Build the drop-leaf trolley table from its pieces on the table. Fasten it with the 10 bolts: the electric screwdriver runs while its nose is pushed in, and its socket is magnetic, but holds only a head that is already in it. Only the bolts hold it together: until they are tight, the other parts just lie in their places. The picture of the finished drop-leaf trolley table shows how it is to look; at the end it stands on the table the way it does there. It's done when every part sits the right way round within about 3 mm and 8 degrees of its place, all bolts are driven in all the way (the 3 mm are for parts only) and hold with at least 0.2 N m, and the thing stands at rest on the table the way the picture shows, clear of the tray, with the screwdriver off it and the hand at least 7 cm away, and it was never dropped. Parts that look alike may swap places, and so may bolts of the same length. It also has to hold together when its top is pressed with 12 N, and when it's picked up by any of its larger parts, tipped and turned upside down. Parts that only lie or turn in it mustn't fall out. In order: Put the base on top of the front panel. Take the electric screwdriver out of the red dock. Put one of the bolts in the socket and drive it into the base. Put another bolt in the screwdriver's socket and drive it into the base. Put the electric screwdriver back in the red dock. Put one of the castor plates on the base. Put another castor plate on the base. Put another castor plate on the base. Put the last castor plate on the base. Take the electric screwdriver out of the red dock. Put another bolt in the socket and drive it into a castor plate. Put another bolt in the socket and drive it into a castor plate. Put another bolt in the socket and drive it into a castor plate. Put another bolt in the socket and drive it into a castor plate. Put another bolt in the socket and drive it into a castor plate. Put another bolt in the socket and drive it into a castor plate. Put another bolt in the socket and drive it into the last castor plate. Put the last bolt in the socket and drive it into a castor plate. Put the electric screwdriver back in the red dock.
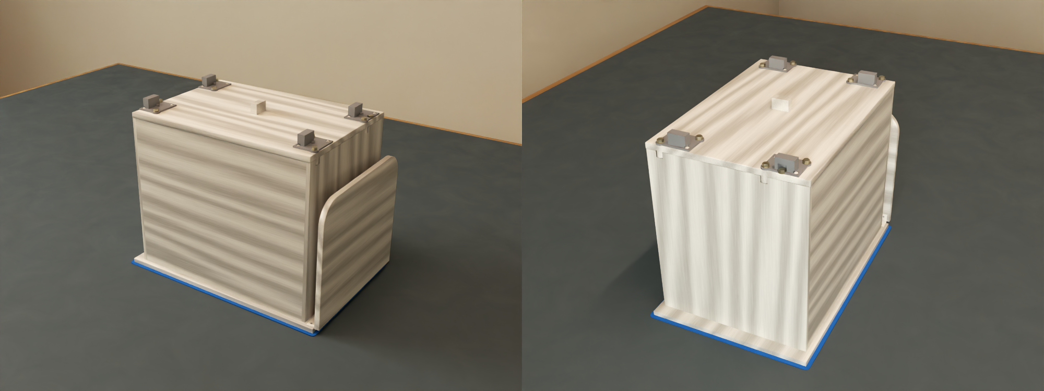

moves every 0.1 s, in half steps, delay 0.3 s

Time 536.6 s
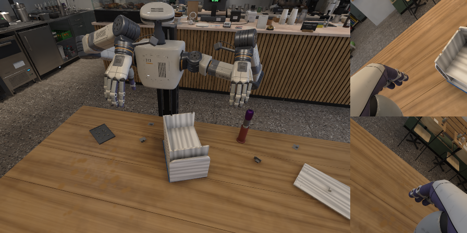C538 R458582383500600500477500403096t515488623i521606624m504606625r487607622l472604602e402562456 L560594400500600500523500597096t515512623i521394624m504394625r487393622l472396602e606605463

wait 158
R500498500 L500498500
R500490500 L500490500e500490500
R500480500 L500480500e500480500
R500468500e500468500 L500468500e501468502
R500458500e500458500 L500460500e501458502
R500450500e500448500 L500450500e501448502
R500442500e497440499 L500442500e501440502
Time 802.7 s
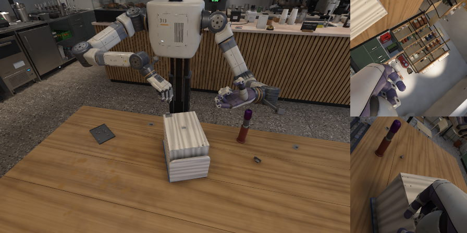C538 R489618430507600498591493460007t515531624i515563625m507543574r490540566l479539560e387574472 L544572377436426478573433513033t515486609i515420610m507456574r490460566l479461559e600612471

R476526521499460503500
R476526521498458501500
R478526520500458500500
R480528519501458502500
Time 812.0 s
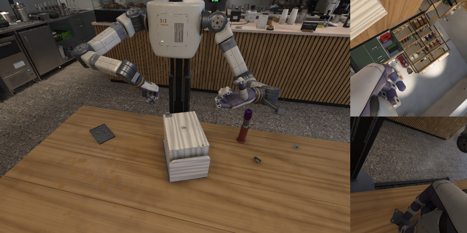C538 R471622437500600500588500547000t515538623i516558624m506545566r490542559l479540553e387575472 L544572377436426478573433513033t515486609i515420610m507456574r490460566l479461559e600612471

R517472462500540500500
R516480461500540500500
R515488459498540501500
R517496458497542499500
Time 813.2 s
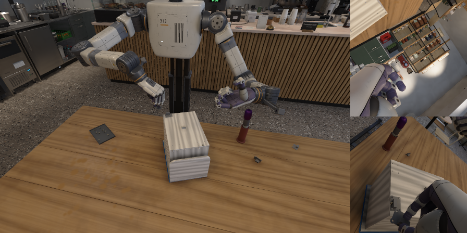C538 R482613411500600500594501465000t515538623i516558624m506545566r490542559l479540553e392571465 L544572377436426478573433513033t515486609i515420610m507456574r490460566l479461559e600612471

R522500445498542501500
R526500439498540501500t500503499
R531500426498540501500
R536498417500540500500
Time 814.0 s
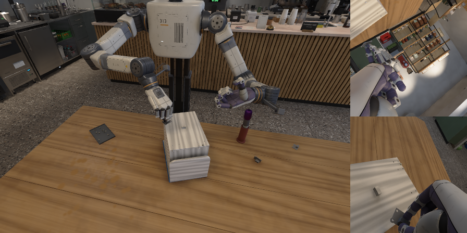C538 R493613384500600501560501420000t516538623i516558624m506545566r490542559l479540553e411571452 L544572377436426478573433513033t515486609i515420610m507456574r490460566l479461559e600612471

R525498437498540501500
R523500451498538501500
R515500470498532501500
R508502483498526501500
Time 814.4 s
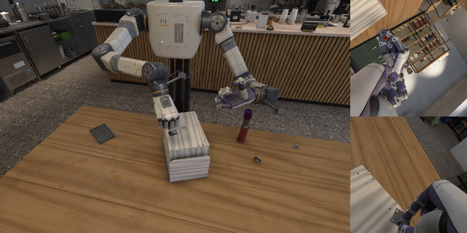C538 R499613368500600500535500406000t516538623i516558624m506545566r490542559l479540553e426569445 L544572377436426478573433513033t515486609i515420610m507456574r490460566l479461559e600613471

R501514493498516501500
R499532498
R500542500
R500540500
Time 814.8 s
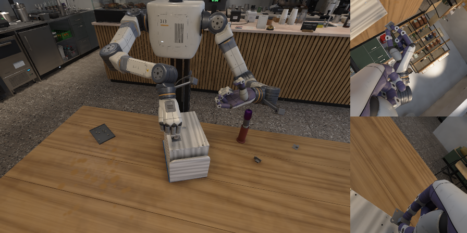C538 R501614364499600500517500401000t516538623i516558624m506545566r490542559l479540553e434569443 L544572377436426478573433513033t515486609i515420610m507456574r490460566l479461559e600613471

R500526500
hold
hold
hold
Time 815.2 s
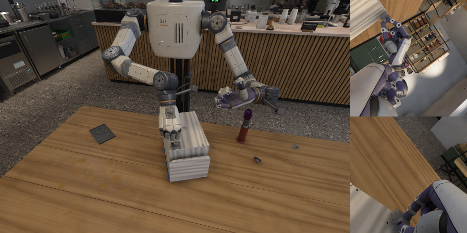C538 R501622364499600499517500401000t516538623i516558624m506545566r490542559l479540553e435573444 L544572377436426478573433513033t515486609i515420610m507456574r490460566l479461559e600613471

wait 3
R500500500
hold
R500504500498500496500
R499510503495500493500
R497514503495500493500
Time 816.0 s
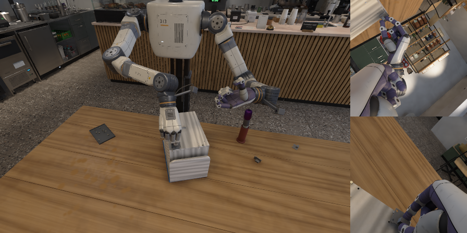C538 R501622364499600499517500401000t516538623i516558624m506545566r490542559l479540553e435573444 L544572377436426478573433513033t515486609i515420610m507456574r490460566l479461559e600613471

R498514501
R500512500499502498500
R502508499
R499506498
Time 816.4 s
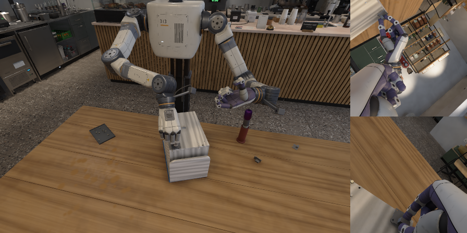C538 R501624364503600497517496401000t516538623i516558624m506545566r490542559l479540553e433575446 L544572377436426478573433513033t515486609i515420610m507456574r490460566l479461559e600613471

hold
R499504498500498500500
R501502502500494500500
Rt500503499
R497502499
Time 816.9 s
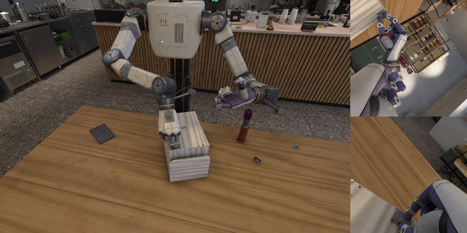C538 R501625364503600497516496401000t516539623i516556624m506545566r490542559l479540553e433576446 L544572377436426478573433513033t515486609i515420610m507456574r490460566l479461559e600613471

R497502499500502500500t500502500
R502502499500508500500
R502502499500510500500
R501502502
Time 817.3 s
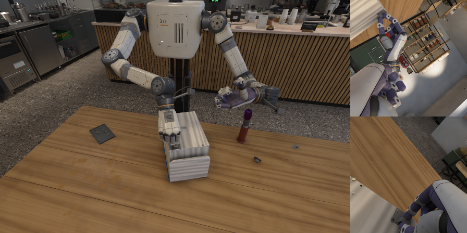C538 R501625364503600497518496402000t516540623i516556624m506545566r490542559l479540553e432576446 L544572377436426478573433513033t515486609i515420610m507456574r490460566l479461559e600613471

R499502503500500500500t500503499
R500502500500496500500
R499502498t500502499i500498500
R499502498500496500500
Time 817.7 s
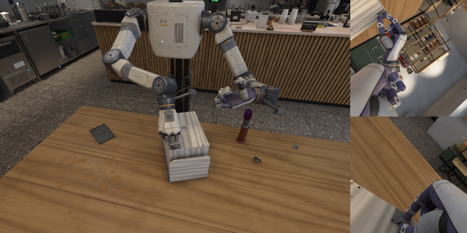C538 R501625364503600496514496401000t516540623i516557624m506545566r490542559l479540553e433576446 L544572377436426478573433513033t515486609i515420610m507456574r490460566l479461559e600613471

hold
hold
Rt500503499
hold
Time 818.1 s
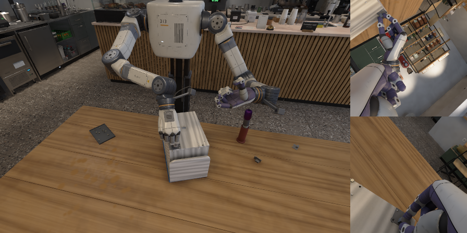C538 R501625364503600496516495401000t516540623i516556624m506545566r490542559l479540553e432576446 L544572377436426478573433513033t515486609i515420610m507456574r490460566l479461559e600613471

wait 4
Rt500501500m500499501
Rt500498501i500501501m500499504r500499503l500499503
R502500499t499493501i499505501m500499507r500498506l500499505
Rt499492501i499506501m500500507r500498507l500499505
Ri499507501l500500504
Rr500500502l500500502
